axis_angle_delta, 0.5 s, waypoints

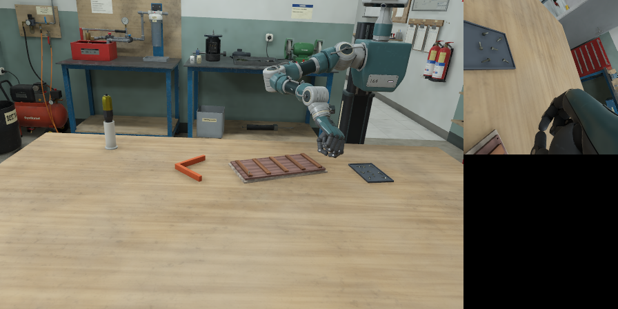R 587 -341 69, 24 -22 -94, 75 66 4, 0, tips 18 38 105, 19 55 106, 7 44 72, -10 40 64, -21 40 58. Base. Camera 1683 -706 527, -92 3 -38, 2 100 4

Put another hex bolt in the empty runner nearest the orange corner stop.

position: -2.0 11.3 -2.4; rotation: 0.75 0.47 -0.46 21.8; gripper: 0.0; thumb: 0.0 -0.2 0.2; index: 0.0 0.3 0.2; middle: 0.0 0.0 0.2; ring: 0.0 0.0 0.2; little: 0.0 -0.1 0.2
base: 0.0 0.0 0.0
